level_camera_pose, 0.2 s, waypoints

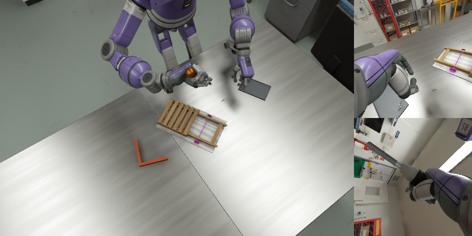R 86 703 481, 71 -12 -69, 55 -52 66, 0, tips 36 65 101, 20 37 70, 5 35 69, -9 32 63. L 256 987 676, -27 94 -23, -51 7 86, 3, tips 18 -34 106, 18 -60 108, 7 -43 74, -10 -41 66. Base. Camera 1100, -3 89 45, 100 3 0
R522676370571488431555448566000t500500500i500500500m500500500r500500500 L564747419473594477449507586003t500500500i500500500m500500500r500500500 B500500500

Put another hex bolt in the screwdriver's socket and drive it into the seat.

Rt499505498i501509485m500510486r499512489 L563748419474594479451506587003t500499500
